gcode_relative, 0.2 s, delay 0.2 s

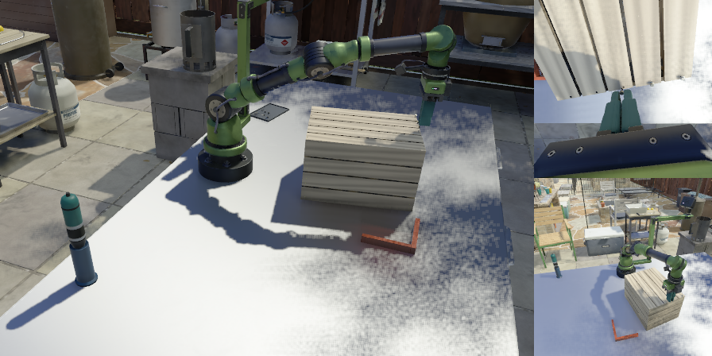R 553 101 224, 0 0 -100, -19 98 0, 6. Camera 542 -1176 745, -28 81 -51, 94 34 3

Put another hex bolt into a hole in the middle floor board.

G91 G1 X0.9 Y1.1 Z-3.1 A-0.1 B0.2 C0.0 S0.1
